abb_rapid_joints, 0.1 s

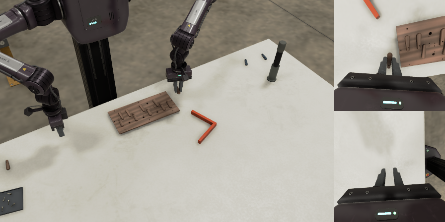R joints 93 73 -109 115 -75 -6 51, 389 -330 93, -1 0 -100, -98 17 1, 21. L joints 87 57 -108 115 -72 -11 128, 392 232 62, 0 0 -100, -32 -95 0, 13. Torso joints 712. Base. Camera 1348 -391 1148, -58 34 -74, 51 86 0
T_ROB_R: MoveAbsJ [93.0,73.3,-108.5,115.1,-75.3,-5.7,50.9], vmax, fine, tool0;
T_ROB_R: g_MoveTo 21.1;
T_ROB_L: MoveAbsJ [86.8,56.7,-108.0,115.2,-72.0,-10.6,128.3], vmax, fine, tool0;
T_ROB_L: g_MoveTo 13.1;
Set_torso [712.1];
Set_base [0.0,0.0,0.0];

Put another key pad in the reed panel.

T_ROB_R: MoveAbsJ [93.0,73.4,-108.5,115.1,-75.3,-5.7,50.9], vmax, fine, tool0;
T_ROB_L: MoveAbsJ [84.8,47.5,-105.2,112.7,-73.7,-10.8,141.3], vmax, fine, tool0;
T_ROB_L: g_MoveTo 0.0;
